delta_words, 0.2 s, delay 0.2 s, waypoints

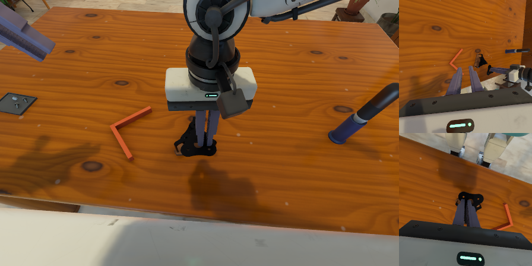R 12 336 204, -3 100 -2, -100 -3 -6, 7. L -292 193 311, 53 85 8, 85 -53 -2, 22. Base. Head 4 57. Camera 454, 0 84 55, 100 0 0

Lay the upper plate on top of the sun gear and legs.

R left 2 down 8 away 4 tipaway 0 close 7 L right 1 up 1 near 1 tipaway 0 B500500500 E500498
